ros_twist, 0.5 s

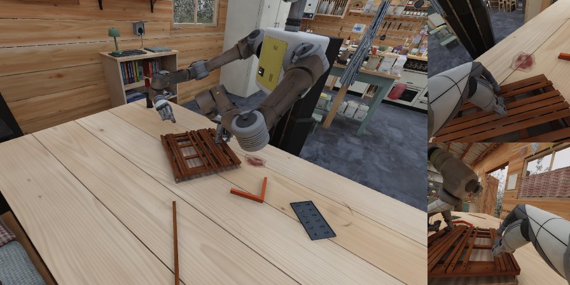R 591 29 115, -42 60 -68, 20 79 58, 0, tips 18 38 122, 19 63 124, 7 47 80, -11 44 71. L 364 150 54, 7 36 -93, 94 28 18, 6, tips 17 -35 122, 18 -67 124, 7 -47 80, -11 -44 71. Base. Camera 647 894 605, -25 -78 -57, -97 24 9

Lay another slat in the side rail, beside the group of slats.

right_twist: {linear: {x: 0.000, y: 0.000, z: 0.000}, angular: {x: 0.00, y: 0.00, z: 0.00}}
right_gripper: {position: 0.001}
right_thumb: {thumb_x: 0.000, thumb_y: 0.000, thumb_z: 0.000}
right_index: {index_x: 0.000, index_y: 0.000, index_z: 0.000}
right_middle: {middle_x: 0.000, middle_y: 0.000, middle_z: 0.000}
right_ring: {ring_x: 0.000, ring_y: 0.000, ring_z: 0.000}
left_twist: {linear: {x: 0.052, y: 0.078, z: 0.081}, angular: {x: -0.03, y: -0.01, z: 0.38}}
left_gripper: {position: 0.007}
left_thumb: {thumb_x: 0.000, thumb_y: 0.002, thumb_z: 0.002}
left_index: {index_x: 0.000, index_y: 0.000, index_z: 0.000}
left_middle: {middle_x: 0.000, middle_y: 0.000, middle_z: 0.000}
left_ring: {ring_x: 0.000, ring_y: 0.000, ring_z: 0.000}
cmd_vel: {linear: {x: 0.000, y: 0.000}, angular: {z: 0.000}}
